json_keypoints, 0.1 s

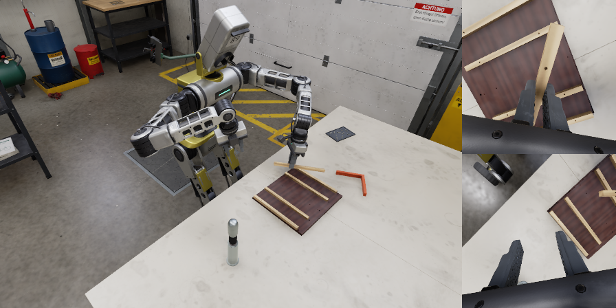R 360 -216 304, 0 25 -97, 55 81 21, 44. L 493 14 156, 0 -21 -98, -72 67 -15, 11. Base. Camera 929 -897 1011, -51 59 -63, 76 65 0
{"right": {"points": [360.6, -246.7, 419.9, 342.7, -242.0, 297.1, 378.2, -190.1, 310.7]}, "left": {"points": [493.0, 39.3, 273.0, 482.0, 24.4, 153.4, 504.7, 3.3, 158.0]}, "base": [0.0, 0.0, 0.000]}

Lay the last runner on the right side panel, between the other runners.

{"right": {"points": [349.7, -262.7, 423.5, 328.4, -267.8, 301.2, 369.2, -218.5, 309.0]}, "left": {"points": [489.7, 28.7, 261.0, 485.4, 19.5, 141.0, 495.7, 2.2, 143.7]}}
